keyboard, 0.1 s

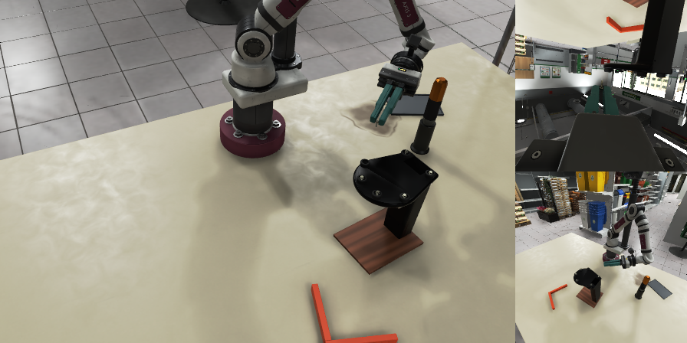R 261 637 826, -47 21 -85, 87 0 -49, 6. Camera 871, 2 69 72, 100 -2 0

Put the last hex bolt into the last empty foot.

> d1 r2 s4 q1 x1
